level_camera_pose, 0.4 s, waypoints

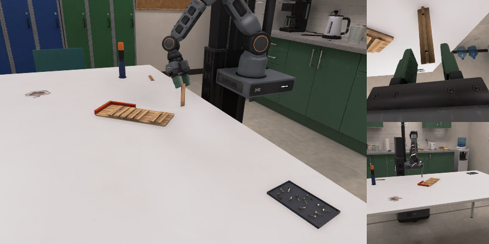R 9 362 1233, 31 87 -37, 77 0 64, 42. Base. Camera 469, 1 41 91, 100 -3 0
R502591558531587463577500564042 B500500500

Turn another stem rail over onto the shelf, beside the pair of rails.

R505590555501600500577499564042
